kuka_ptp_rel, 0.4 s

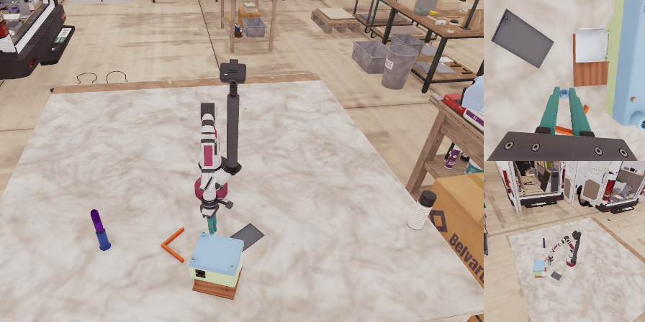R joints -38 21 119 -3 38 98, 285 241 127, 7 13 -99, 96 25 10, 18. Camera 1042 869 1292, -65 -43 -63, -57 82 3

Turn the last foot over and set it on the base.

PTP_REL {A1 2.38, A2 -4.81, A3 1.46, A4 24.48, A5 -0.56, A6 -14.97}
GRIP(9.8)
